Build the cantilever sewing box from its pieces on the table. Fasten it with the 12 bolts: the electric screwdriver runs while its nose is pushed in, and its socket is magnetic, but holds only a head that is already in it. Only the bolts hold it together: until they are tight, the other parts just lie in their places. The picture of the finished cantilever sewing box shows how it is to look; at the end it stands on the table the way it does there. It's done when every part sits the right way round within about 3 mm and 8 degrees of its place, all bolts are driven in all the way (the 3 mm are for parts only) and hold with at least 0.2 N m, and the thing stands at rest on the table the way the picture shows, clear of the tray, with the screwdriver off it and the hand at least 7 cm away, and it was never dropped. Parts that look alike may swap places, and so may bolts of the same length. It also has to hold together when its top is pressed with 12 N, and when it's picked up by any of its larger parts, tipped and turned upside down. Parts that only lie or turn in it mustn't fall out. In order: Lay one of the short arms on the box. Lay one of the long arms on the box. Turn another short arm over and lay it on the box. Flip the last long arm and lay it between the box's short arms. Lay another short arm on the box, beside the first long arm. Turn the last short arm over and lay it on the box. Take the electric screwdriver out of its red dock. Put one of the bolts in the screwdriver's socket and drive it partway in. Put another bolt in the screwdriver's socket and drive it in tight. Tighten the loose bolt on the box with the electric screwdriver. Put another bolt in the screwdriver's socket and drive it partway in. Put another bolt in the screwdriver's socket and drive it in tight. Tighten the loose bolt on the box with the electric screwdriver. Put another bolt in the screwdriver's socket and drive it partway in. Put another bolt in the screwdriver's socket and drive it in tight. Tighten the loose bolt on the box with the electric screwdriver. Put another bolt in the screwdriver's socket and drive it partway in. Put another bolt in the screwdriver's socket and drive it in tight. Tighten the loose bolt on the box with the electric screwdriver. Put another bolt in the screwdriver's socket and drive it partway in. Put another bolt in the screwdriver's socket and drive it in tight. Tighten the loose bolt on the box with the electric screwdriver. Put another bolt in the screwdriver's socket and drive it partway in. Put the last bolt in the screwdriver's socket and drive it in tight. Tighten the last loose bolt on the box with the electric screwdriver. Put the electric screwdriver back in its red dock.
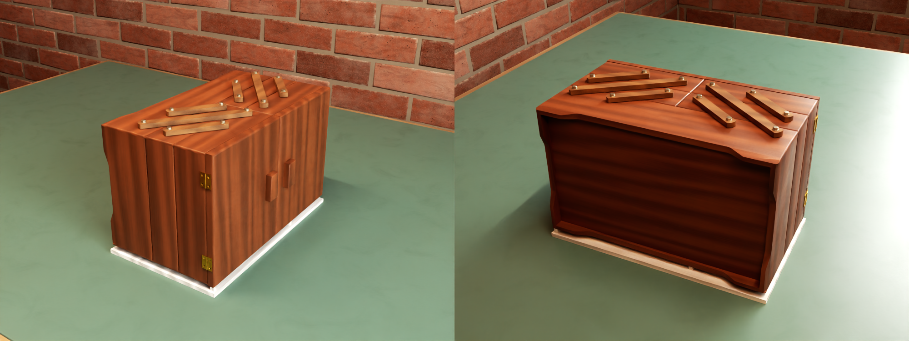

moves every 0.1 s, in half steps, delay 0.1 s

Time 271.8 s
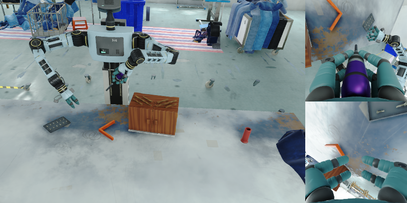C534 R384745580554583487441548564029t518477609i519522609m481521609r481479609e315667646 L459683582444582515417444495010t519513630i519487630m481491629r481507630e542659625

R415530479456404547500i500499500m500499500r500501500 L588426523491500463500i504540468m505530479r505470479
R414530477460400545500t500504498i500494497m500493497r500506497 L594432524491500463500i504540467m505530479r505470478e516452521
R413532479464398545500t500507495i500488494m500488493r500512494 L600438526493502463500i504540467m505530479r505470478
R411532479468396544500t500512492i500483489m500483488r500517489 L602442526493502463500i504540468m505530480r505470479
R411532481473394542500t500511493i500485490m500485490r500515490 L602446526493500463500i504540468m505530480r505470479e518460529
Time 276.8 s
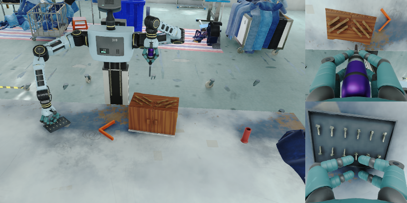C534 R346772570506600493444498417004t518490609i519510609m481511608r481489608e323673635 L507655592500600501400500499010t518513630i519487630m481492629r481507630e551635643

Rt500505500i500495500m500496501r500504501 Li504540467m505529480r505470479
Rt500504500i500496500m500496501r500504501 Li504540467m505529480r505470479
Li504540467m505529480r505470479
Rt501500500i500499500m500500501r500500501 Li504540467m505529480r505470479
Rt500500499i500498498m500499499r500501499 Li504540467m505529480r505470479
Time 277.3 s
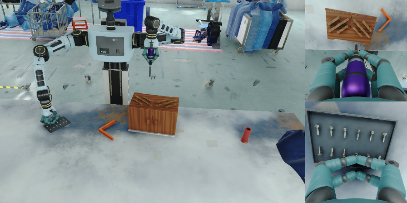C534 R346772570506600493444497417000t519495608i519505609m481507608r481493608e323673634 L507656592500600501400500499010t518513630i519487630m481492629r481507630e551635643

Rt500501499i500497498m500498499r500502499 Li504540467m505529480r505470479
R498506504 Li504540467m505529480r505470479
R498504504 Li504540467m505529480r505470479
R498502504 Li504540467m505529480r505470479
Li504540467m505529480r505470479
R500500502 Li504540467m505529480r505470479
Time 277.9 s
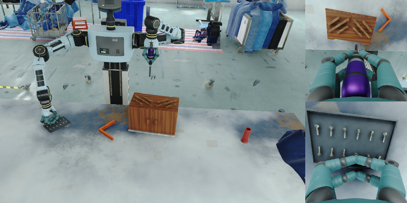C534 R346772570506600493444498417000t519495608i519505608m481507607r481494607e323673635 L507656592500600501400500499010t518513630i519487630m481492629r481507630e551635643

Rt500502499m500498499 Li504540467m505529480r505470479
R500498502m500497499r500503499 Li504540467m505529480r505470479
R500498502500500500500i500497498 Li504540467m505529480r505470479
Rt500503498i500496497m500496498r500504498 Li504540467m505529480r505470479
R500496502 Li504540467m505529480r505470479
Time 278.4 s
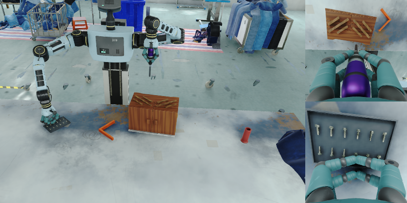C534 R345772570506600493444498417000t519495608i519505608m481506608r481494608e323673635 L507656592500600501400500499010t518513630i519487630m481492629r481507630e551635643

Rm500496497r500504497 Li504540467m505529481r505470479
R500494502 Li504540467m505529481r505470479
R500494502 Li504540467m505529481r505470479
R500492502 Li504540467m505529480r505470479
R500488502 Li504540467m505529480r505470479
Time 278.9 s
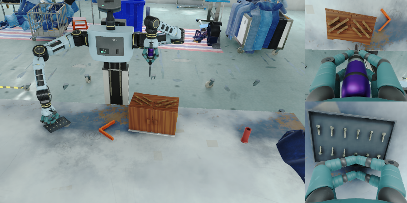C534 R345771570506600493444498417000t519495608i519505608m481506608r481494608e323673635 L507656592500600501400500499010t518513630i519487630m481492629r481507630e551635643

R500484502 Li504540467m505529480r505470479
R500480502 Li504540467m505529480r505470479
R502478502 Li504540467m505529481r505470479
R500482502 Li504540467m505529481r505470479
Li504540467m505529481r505470479
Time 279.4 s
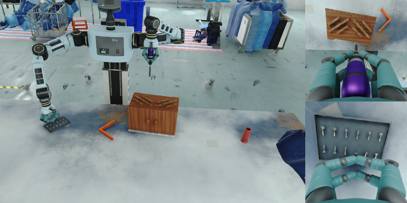C534 R346768570506600493444498417000t519495608i519505608m481506608r481494607e321671636 L507656592500600501400500499010t518513630i519487630m481492629r481507630e551635643

Li504540467m505529480r505470479
Li504540467m505529480r505470479
Li504540467m505529481r505470479
Li504540467m505529481r505470479
Li504540467m505529481r505470479
Li504540467m505529481r505470479
Li504540467m505529481r505470479
Li504540467m505529481r505470480
Li504540467m505529481r505470480
Li504540467m505529481r505470480
Li504540467m505529481r505470479
Li504540467m505529481r505471479
R504490502 L490502501500500502500i504540467m505529481r505471479
R508474505498498496500 L474510498502498506500i504540467m505529481r505471479
R523462510497496492500 L450522492503498512500i504540467m505529481r505471480
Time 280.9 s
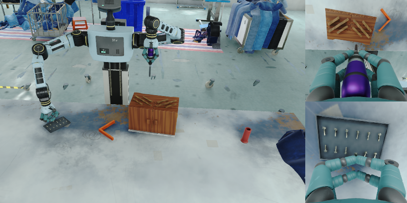C534 R346767570507600493444498417000t519495608i519505608m481506608r481494607e321670637 L506656592499600501400499499010t518513630i519487630m481492629r481507630e551635643

R545462516495492484500 L427534488505498518500i504540467m505529481r505471480
R567468519494490477500 L409544487506496523500i504540467m505529481r505471479
R579474518492488475500 L399550484508496525500i504540467m505529481r505471479
R583478521492488473500t500503498 L393554481508496527500i504540467m505529481r505471480
R582480523492486473500 L391554481508496529500i504540467m505529481r505471480e473510460
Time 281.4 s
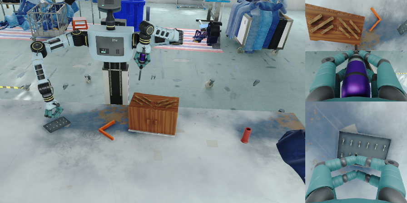C534 R357760573519598489449501414000t519495608i519505608m481506608r481494607e318669641 L489665588486599505401486497010t518513630i519487630m481492629r481507630e547637635

R584480525490488473500 L391556481508496531500i504540467m505528481r505471480
R586480525490488473500 L393558481508494531500i504540467m505528481r505471480
R588480525488488473500 L397564484508494531500i504540467m505528481r505471480
R588482523488488473500 L403572484508494531500i504540467m505528481r505471480
R589484521488488473500e504506496 L411582487510496531500i504540467m505528481r505471480
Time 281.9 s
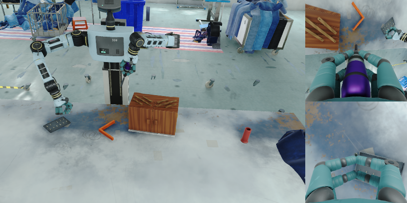C534 R376755577538591485458503409000t519495608i519505608m481506608r481494607e317670643 L466677584466594511406467492010t518513630i519487630m481492629r481507630e541641627

R589482519488488473500 L419592490510496531500i504540467m505528481r505471480
R591482519488488473500 L426600492510496529500i504540467m505528481r505471480
R591480519486488473500 L434608493508494529500i504540467m505528481r505471480
R587480519486490473500 L442608493508494527500i504540467m505528481r505471480
R587480521486490473500 L448606498506496525500i504540467m505528481r505471480e481560482
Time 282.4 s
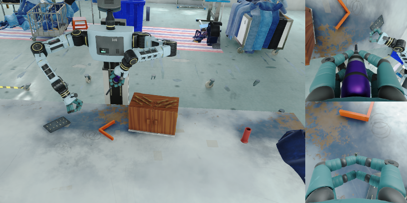C534 R395752581556581481466502406000t519495608i519505608m481506608r481494607e318672642 L449698581448584517415450486010t518513630i519487630m481492629r481507630e537653621

R585484521486490475500e511522489 L450596502506496521500i504540467m505528481r505471480
R581490520486490475500 L451584506503498514500i504540467m505528481r505471480
R567500517488492479500 L455566508501498508500i504540467m505528481r505471480
R543518515491494485500 L463552511i504540467m505528481r505471480
R521524510495498492500 L473534510i504540467m505528481r505471480
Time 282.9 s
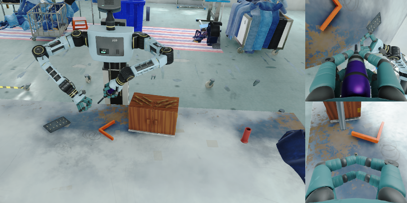C534 R412749584570568479473498404000t519495608i519505608m481506608r481494607e321678640 L438716582438576519421441483010t518513630i519487630m481492629r481507630e532661617

Li504540467m505528481r505471480
R504508504498500498500 Li504540467m505528481r505471480
Li504540467m505528481r505471480
Li504540467m505528481r505471480
R500498502 Li504540467m505528481r505471480
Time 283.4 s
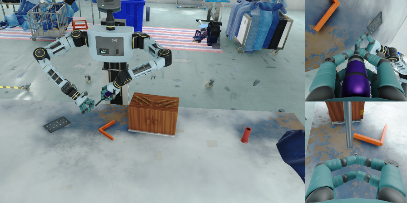C534 R414752585572566478473497404000t519495608i519505608m481506608r481494607e321680640 L436720582438576519421441482010t518513630i519487630m481492629r481507630e531662616

Li504540467m505528481r505471480
Li504540467m505528481r505471480
Ri501496498 Li504540467m505528481r505471480
Li504540467m505528481r505471480
Li504540467m505528481r504471480
Li504540467m505528481r504471480
Li504540467m505528481r504471480
Li504540467m504528481r504471480
Lt499474484i504540467m504528481r504472480
Li504540467m504528481r504472480
Li504540467m504528481r504471480
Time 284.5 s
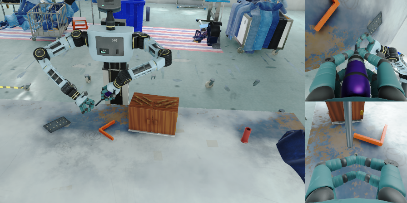C534 R413752585572566478473497404000t519495608i519505608m481506608r481494607e321680640 L436720582438576519422441482010t518513630i519487630m481492629r481507630e531662617

Li504540467m504528482r504471480
Li504540467m504528482r504471480
Li504540467m505528482r504471480
Li504540467m505528482r504471480
Li504540467m505528482r504471480
Li504540467m505527482r504471480
L500498500500498500500i504540467m505527482r504471480
L496500496506492498500i504540467m505527482r505471480
L493502493510488497500i504541467m505527482r505471480
Ri501496498 L491504491512484495500i504541467m505527482r505471480
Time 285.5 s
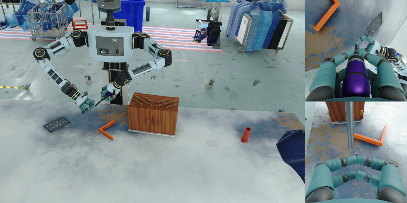C534 R413752585572566478473497404000t519495608i519505608m481506608r481494607e321680640 L435720582438576519422442478010t519513630i519487630m481492629r481507630e530663616

Ri501496498 L491504491510486497500i504540467m505527482r505471480
L493504493506490496500i504540466m505527481r505471480
R502496502i501496497 L494504500i504541466m505527481r505471480
Ri501496497 L496502502i504541466m505527481r505471480
Ri501496497 L498500502500498500500i504540467m505527482r505471480
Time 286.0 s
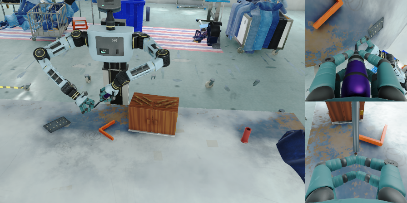C534 R413752585572566478473497404000t519495608i519504608m481506608r481494607e321680640 L433721580438577518422445470010t519513630i519487630m481492629r481507630e527663615

Ri501496497 Li504540467m505527482r505471480
Ri501496497 Li504541467m505527482r505471480
Ri501496497 Li504541467m505527482r505471480
Ri501496497 Li504541467m505527482r505471480
Ri501496497 Li504541466m505527481r505471480
Ri501496497 Li504541466m505527481r505471480
Ri501496497 Li504541467m505527482r505471480
Ri501496497 Li504541467m505527482r505471480
Rt500504497i501496497r500504497 Li504541466m505527482r505471480
R500498500t500506495i501492494m500492494r500508494 Li504541466m505527481r505471480
R500498498t500507494i501490492m500490492r500510492 Li504541466m505527481r505471480
R502498498i501490492 Li504541466m505527482r505471480
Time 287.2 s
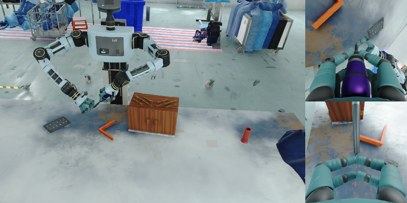C534 R413752584572566478473497404000t519495608i519504608m481505607r481495607e321680640 L433722580438577518422445469010t519513630i519487630m481492629r481507630e527663615

Ri501490492 Li504541466m505527482r505471480
Ri501490492 Li504541466m505527482r505471480
R502498504i501490492 Li504541466m505527482r505471480
R500498504i501490492 Li504541466m505527482r505471480
R498496504i501490492 Li504541466m505527482r505471480
Ri501490492 Li504541466m505527482r505471480
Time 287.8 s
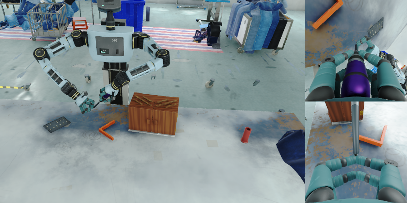C534 R413752584572566478473497404000t519495608i519504608m481505607r481495607e321680640 L433722580438577518422445470010t519513630i519487630m481492629r481507630e527663615

R500496502i501490492 Li504541466m505527482r505471480
R502498500i501490492 Li504541466m505527482r505471480
Ri501490492 Li504541466m505527482r505471480
R504498500i501490492 Li504541466m505527482r505471480
R506498502i501490492 Li504541466m505527482r505471480
Ri501490492 Li504541466m505527482r505471480
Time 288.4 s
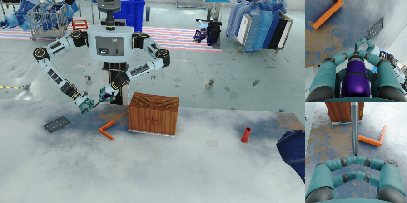C534 R413752584572566478473497404000t519495608i519504608m481505607r481495607e321680640 L433722580438577518422445469010t519513630i519487630m481492629r481507630e527663615

R504498504i501490492 Lt498474484i504541466m505527482r505471480
Ri501490492 L502496502i504541466m505527482r505471480
R500498504i501490492 Li504541466m505527482r505472480
R500496502i501490492 Li504541466m505527482r505472480
Ri501490492 Li504541466m505527482r505472480
Ri501490493 Li504541466m505527482r505471480
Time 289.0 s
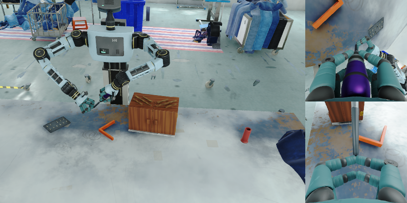C534 R414751584572566478473497404000t519495608i519504608m481505607r481495607e321679640 L433722580438577518422445470010t518513630i519487630m481492629r481507630e527663615

Ri501490493 Li504541466m505527482r505471480
Ri501490493 Li504541466m505527482r505472480
Ri501490492 Li504541466m505527482r505472480
Ri501491492 Li504541466m505527482r505472480
Ri501491492 Li504541466m505527482r505472480
Ri501490493 Li504541466m505527482r505472480
Ri501490493 L502498502502498500500i504541466m505527482r505472480
Ri501491493 L502498502506492498500i504541466m505527482r505472480
Ri501491493 L502498502512484497500i504541466m505527482r505472480
Ri501491493 L500496502516480495500i504541466m505527482r505472480
Ri501491492 L500496502512484495500i504541466m505527482r505472480
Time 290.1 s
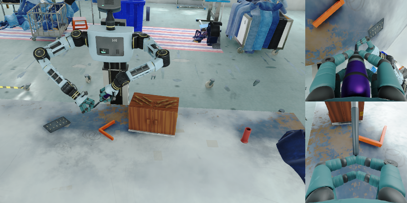C534 R414751584572566478473497404000t519495608i519504608m481505607r481495607e321679640 L433722580438576518424447463010t518513630i519487630m481492629r481507630e527663615

Ri501491493 L500496502498500500500i504541466m505527482r505472480
Ri501491493 L502498502484518503500i504541466m505527482r505472480
Ri501491493 L502498502473532508500i504541466m505527482r505472480
Ri501491493 L502498502471536508500i504541466m505527482r505472480
Ri501491493 L502498502475530506500i504541466m505527482r505472480
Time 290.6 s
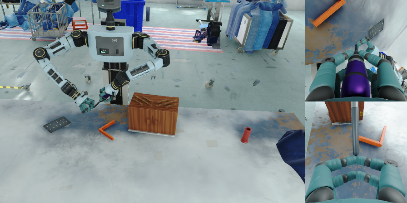C534 R414751584572566478473497404000t519495608i519504608m481505607r481495607e321679640 L433721580438576518422444472010t518513630i519487630m481492629r481507630e527663615

Ri501491493 Li504541466m505527482r505472480
Rt500508494i501490493m500490493 L500498504500500500500i504541466m505527482r505472480
Ri501490493 L500498502510486497500i504541466m505527482r505472480
Ri501490492 L500498502514480497500i504541466m505527482r505472480
Rt500508493i501490491 L500496502514482497500i504541466m505527482r505472480
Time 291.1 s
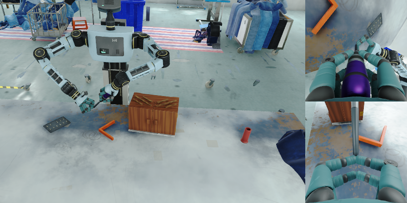C534 R414751584572566478473497404000t519495609i519504609m481505607r481495607e321679640 L433722580438577518421442478010t518513630i519487630m481492629r481507630e527664615

Ri501489491m500490492r500510492 L500498504508488497500i504541466m505527482r505472480
Ri501489492 L500498504504494498500i504541466m505527482r505472480
Ri501490492 Li504541466m505527482r505472480
Ri501490492 L502498502i504541466m505527483r505472481
Ri501490492 Li504541466m505527483r505472481
